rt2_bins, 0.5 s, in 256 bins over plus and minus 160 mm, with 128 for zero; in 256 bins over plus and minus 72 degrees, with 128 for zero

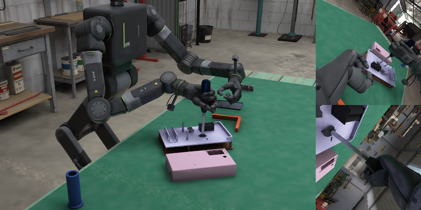R 546 -201 181, 70 -70 -11, 69 71 -16, 0, tips 17 48 122, 23 58 124, 5 51 124, -10 37 74, -23 36 72. L 497 54 134, -46 -84 -28, -89 43 17, 2, tips 18 -34 106, 18 -60 108, 6 -43 74, -10 -40 66, -21 -39 59. Base. Camera 1030 -1446 719, -46 81 -37, 87 49 -1

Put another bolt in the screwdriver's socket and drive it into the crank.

0 127 126 129 128 128 128 254 128 128 128 128 128 128 128 128 128 128 128 128 128 128 128 128 128 128 128 128 128 247 128 128 128 128 128 128 128 128 128 128 128 128 128 128 128 128 128 128
